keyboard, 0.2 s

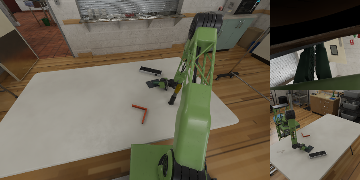R 188 736 771, -78 41 47, -52 0 -86, 6. Base. Head 2 48. Camera 747, 0 74 67, 100 0 0

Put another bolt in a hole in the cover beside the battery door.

> a1 r13 w1 l1 x6
